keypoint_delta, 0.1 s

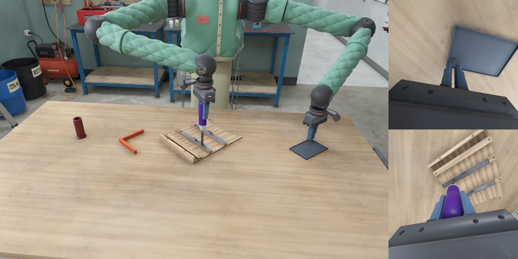R 38 581 1059, -2 100 -1, -41 0 91, 33. L 543 731 1122, 0 100 0, -83 0 -55, 8. Base. Camera 760, 0 53 85, 100 0 0

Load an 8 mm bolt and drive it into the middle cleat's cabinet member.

R499504500487501529515501469 L500501500496500498503500503 B500500500
